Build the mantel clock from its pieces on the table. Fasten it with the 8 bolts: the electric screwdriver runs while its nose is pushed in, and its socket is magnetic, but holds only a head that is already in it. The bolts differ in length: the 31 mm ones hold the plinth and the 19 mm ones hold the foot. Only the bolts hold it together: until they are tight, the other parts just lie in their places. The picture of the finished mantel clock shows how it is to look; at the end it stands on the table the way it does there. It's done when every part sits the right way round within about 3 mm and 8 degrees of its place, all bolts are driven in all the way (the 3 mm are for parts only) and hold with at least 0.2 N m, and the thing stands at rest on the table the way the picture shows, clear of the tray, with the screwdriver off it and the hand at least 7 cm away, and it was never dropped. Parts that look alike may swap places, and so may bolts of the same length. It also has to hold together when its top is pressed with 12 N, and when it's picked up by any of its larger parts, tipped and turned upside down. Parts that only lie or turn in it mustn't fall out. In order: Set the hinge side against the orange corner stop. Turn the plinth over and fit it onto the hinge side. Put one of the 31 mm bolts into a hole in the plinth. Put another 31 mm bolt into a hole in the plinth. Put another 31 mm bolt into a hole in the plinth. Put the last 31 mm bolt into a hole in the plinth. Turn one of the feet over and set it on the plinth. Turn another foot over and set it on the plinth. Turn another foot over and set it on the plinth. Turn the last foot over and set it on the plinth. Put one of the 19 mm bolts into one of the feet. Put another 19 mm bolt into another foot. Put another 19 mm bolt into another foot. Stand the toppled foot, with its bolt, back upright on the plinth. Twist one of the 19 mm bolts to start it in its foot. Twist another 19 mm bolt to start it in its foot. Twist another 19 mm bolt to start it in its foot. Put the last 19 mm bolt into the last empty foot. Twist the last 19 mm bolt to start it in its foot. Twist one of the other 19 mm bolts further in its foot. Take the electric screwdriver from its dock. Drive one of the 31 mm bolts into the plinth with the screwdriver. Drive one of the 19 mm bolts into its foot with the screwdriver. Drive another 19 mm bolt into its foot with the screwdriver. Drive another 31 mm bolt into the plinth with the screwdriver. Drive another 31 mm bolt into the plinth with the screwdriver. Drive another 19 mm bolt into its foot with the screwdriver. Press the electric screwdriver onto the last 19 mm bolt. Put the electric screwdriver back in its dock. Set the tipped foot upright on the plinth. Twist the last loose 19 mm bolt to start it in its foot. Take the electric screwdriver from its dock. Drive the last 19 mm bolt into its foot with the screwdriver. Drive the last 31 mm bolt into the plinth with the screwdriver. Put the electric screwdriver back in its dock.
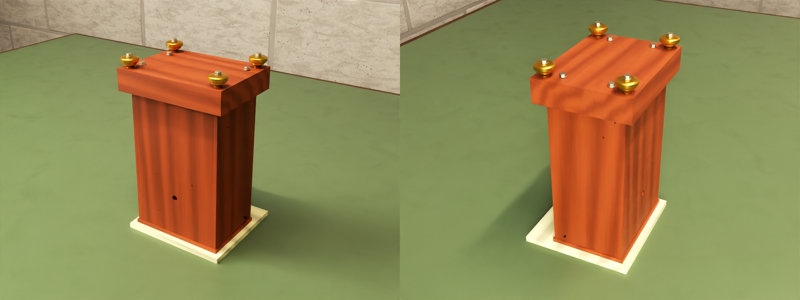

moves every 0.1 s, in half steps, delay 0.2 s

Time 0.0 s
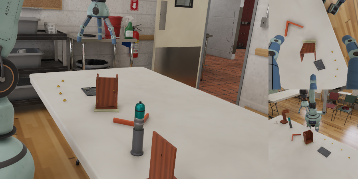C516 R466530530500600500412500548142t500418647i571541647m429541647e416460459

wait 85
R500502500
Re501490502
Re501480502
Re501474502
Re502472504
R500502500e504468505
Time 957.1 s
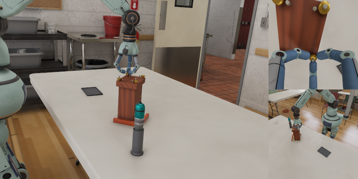C516 R499570549499600500422499563018t500483633i515509632m486508633e428458535

R499500503
R501500508
R503502512
R502502510
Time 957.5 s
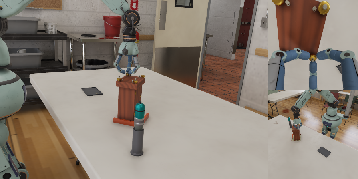C516 R498569549499600500422499563018t500483633i515509632m486508633e428459536

R502502506t500501500i499499500m501499500
Rt500505500i496497500m505498500
R500500500t500505500
Rt500505500i496498500m505497500
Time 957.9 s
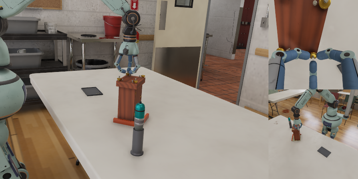C516 R499570551499600500422499563017t500484633i515509632m486508633e428459537

Rt500504500i496498500m505497500
Rt500504500i496498500m505497500
Rt500505500i496497500m505497499
Rt500501499i498499499m502499498
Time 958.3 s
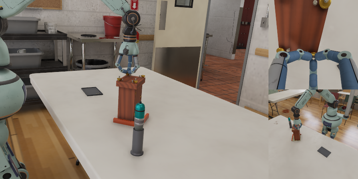C516 R499570551499600500422499563005t500490633i510506633m492505633e428459536

Rt500501499i498499498m502499498
Rt500502499i497498498m503498498
hold
hold
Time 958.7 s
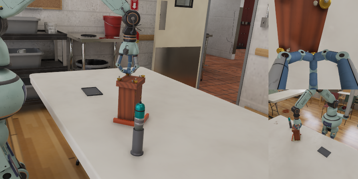C516 R499570551499600500422499563000t500492632i508505632m494504632e428459536

hold
hold
hold
R500502500500530500500
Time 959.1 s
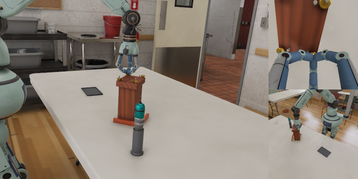C516 R499570551499600500422499563000t500492633i508505633m495504633e428459536

R500500500500572500500
R500500500500592500500
R500502500500596500500
R500502500500600500500
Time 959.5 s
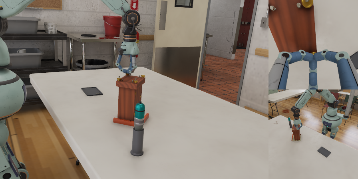C516 R499570551499600500456500590000t500493633i508504632m495502632e428459536

R500500500500600500500
R500500500500600500500
R500500500500600500500
R500502500500600500500
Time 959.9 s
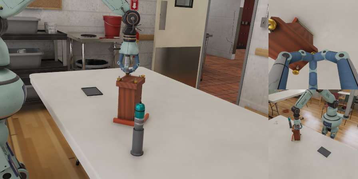C516 R499570551500600500531500595000t500493633i508504632m495502632e428459536

R500502500500598500500
R500500500500598500500
R500500500500600500500
R501502502500598500500
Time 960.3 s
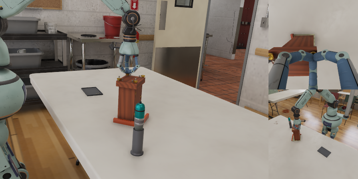C516 R499570551500600500588500547000t500493633i508504632m495502632e428459536

R501502502500600500500
R500500500500600500500
R500500500500600500500
R500500500499600498500
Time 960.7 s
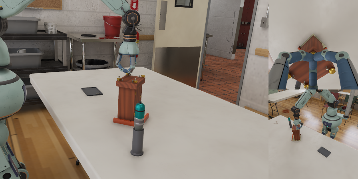C516 R499570551499600500596501474000t500493632i508504632m495502632e428459537

R500502500499600498500
R500502500500600500500
R500500500500600500500
R500500500500600500500
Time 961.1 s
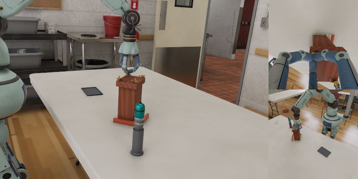C516 R499570551500600500552500414000t500493633i508504633m495502632e428459537

R502500499500598500500
R502502499500568500500
R500502500500528500500
Rt500500499i499500499m501500499
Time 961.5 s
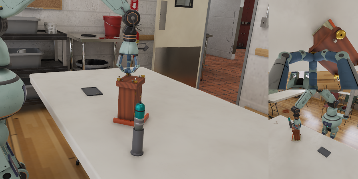C516 R499569551499600500487500401000t500493633i508504632m495502632e428459537

Rt500495500i503502500m496503500
Rt500491500i506504500m492506500
Rt500491501i507504501m491506501
hold
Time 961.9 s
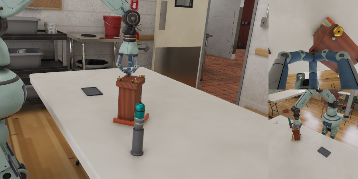C516 R499570551499600500485500401005t500489632i510505632m492504632e428459537

R500502500t500498500
Rm498501500
R500500500
R500496500
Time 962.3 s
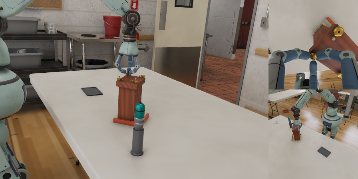C516 R499570551499600500485500401017t500483633i515508633m486508633e428459537

R500494500
R500488500
R500484500
R500480500
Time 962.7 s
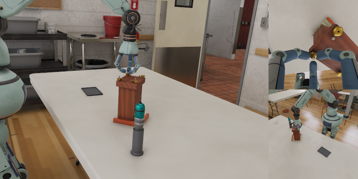C516 R499568551499600500485500401018t500483633i515508633m485509633e428459536

R500476500
R500474500
R500478500
R500486500
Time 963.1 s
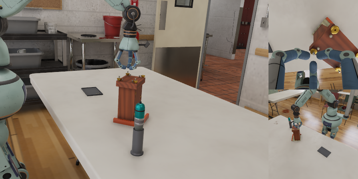C516 R499563551499600500485500401018t500483633i515508633m485509633e426456536

R500494500
hold
hold
hold
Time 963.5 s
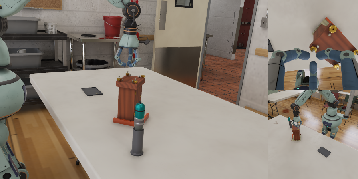C516 R499561551499600500485500401018t500483633i515508633m485509633e425456536

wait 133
R499496503500498500500
R496486506500492500500
R492484512500484500500
R485494522498476501500
R481506528498470501500
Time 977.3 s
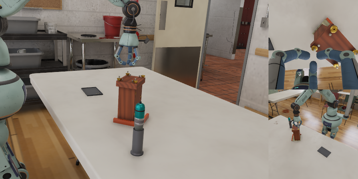C516 R498559552499600500491500400018t500483632i515508633m485509633e424454536

R480512530498466501500
R480510530498464501500
R480510530500464500500
R479510533500464500500
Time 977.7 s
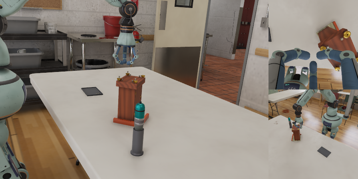C516 R494561559499600498516498401018t500483632i515508633m485509633e422454540

R481512532498464501500
R480514530499464503500
R481514528499464503500
R481516528500464500500
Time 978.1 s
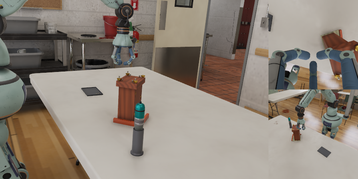C516 R489564566499600497543498410018t500483633i515508633m485509633e421454543

R481518528500464500500
R481520528499464503500
R483522527499464503500
R483524527499464503500
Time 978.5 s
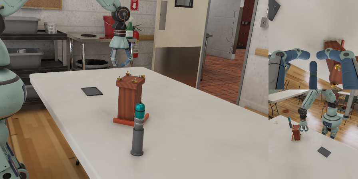C516 R485568572499600496566498425018t500483632i515508633m485509633e420455547

R483524527499464503500
R485524526499464503500
R484526529499464503500
R486526528499464503500
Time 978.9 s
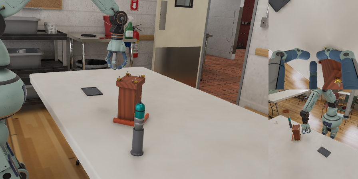C516 R482573578498600495585499447018t500483633i515508633m485509633e421457551

R485526526501464502500
R485524526501464502500
R482524525499464503500
R483524527499464503500
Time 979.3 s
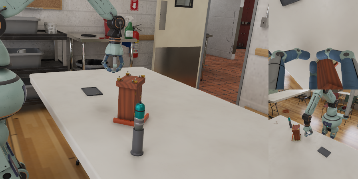C516 R478579584498600494596500472018t500483633i515508633m485509633e421460555

R483524527501464502500
R483524527501464502500
R482524525498464501500
R482522525498464501500
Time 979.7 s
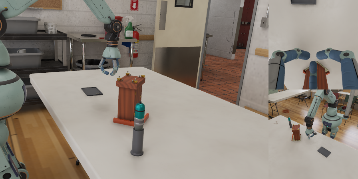C516 R475584589498600493600502499018t500483633i515508633m485509633e421463560

R482522525501464502500
R482524525501464502500
R483524527501464502500
R483522527501464502500
